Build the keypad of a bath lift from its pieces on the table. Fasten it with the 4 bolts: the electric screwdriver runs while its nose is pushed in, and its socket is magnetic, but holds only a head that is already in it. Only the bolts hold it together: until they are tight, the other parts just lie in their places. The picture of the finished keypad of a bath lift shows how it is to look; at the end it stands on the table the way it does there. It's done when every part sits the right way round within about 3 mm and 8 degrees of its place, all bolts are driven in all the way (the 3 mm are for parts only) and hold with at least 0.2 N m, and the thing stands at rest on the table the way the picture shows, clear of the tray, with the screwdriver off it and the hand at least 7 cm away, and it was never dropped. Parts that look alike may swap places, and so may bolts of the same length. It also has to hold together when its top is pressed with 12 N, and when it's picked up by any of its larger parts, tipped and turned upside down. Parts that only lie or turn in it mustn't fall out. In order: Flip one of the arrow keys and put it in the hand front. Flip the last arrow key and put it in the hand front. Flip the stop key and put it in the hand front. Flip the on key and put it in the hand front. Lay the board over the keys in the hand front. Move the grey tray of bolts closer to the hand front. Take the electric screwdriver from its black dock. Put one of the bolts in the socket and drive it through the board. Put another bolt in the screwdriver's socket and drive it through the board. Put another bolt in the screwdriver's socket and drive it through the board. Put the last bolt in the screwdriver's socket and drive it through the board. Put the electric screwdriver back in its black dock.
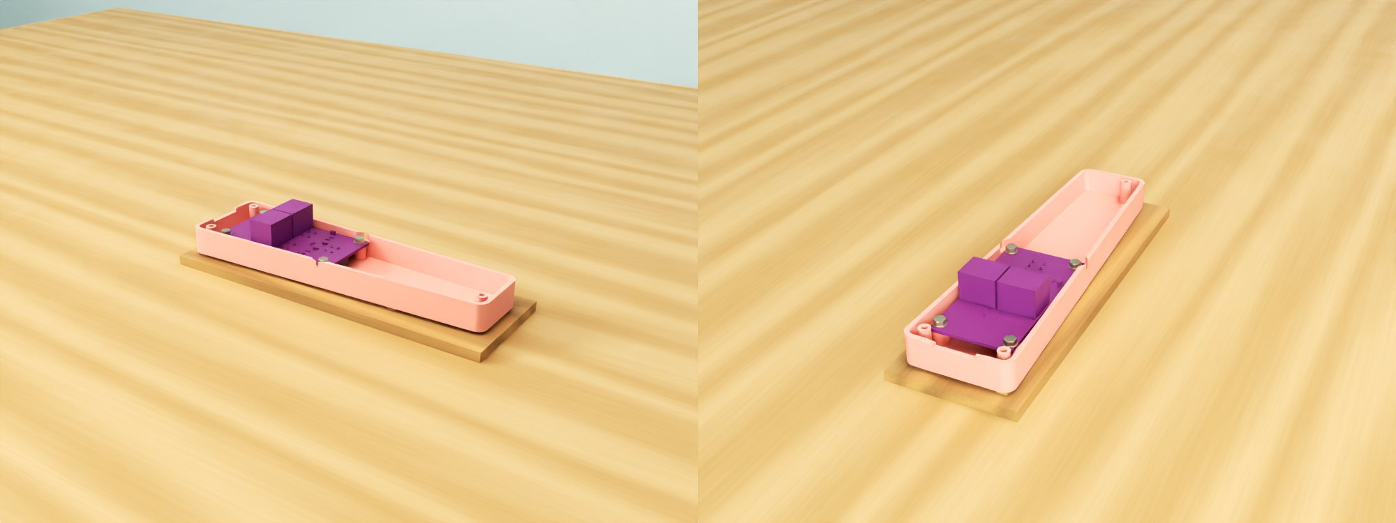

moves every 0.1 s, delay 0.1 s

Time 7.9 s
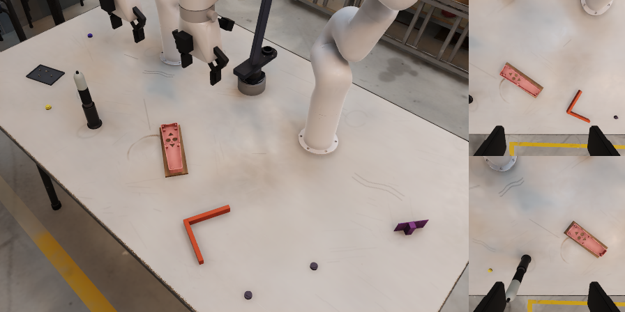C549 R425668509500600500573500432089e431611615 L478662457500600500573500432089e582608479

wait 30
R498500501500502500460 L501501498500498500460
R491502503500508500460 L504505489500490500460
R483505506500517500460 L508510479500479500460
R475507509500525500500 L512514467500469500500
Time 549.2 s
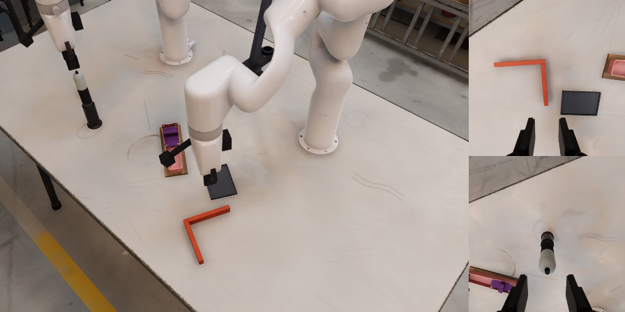C549 R383684500499600499454501589046e447607586 L481704412500600500470500595028e562607473

hold
R500500500
hold
hold
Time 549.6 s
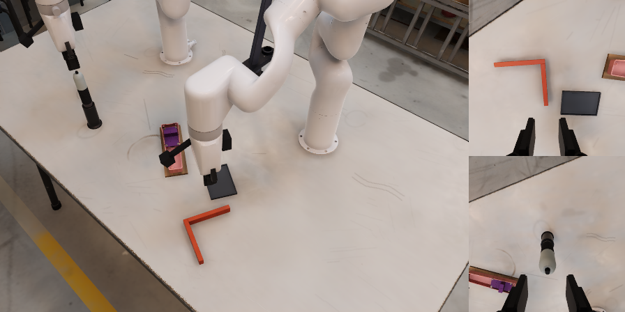C549 R383684500499600499454501589046e447607586 L481704412500600500470500595028e562607473

hold
hold
hold
hold
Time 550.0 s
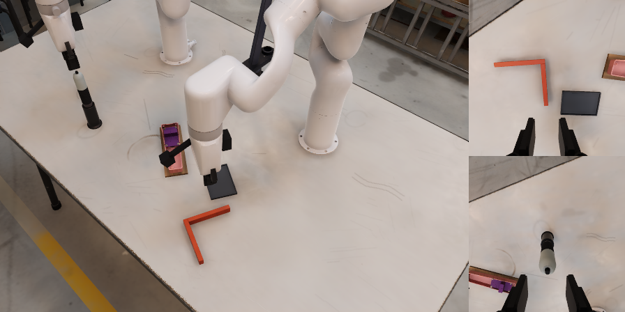C549 R383684500499600499454501589046e447607586 L481704412500600500470500595028e562607473

done
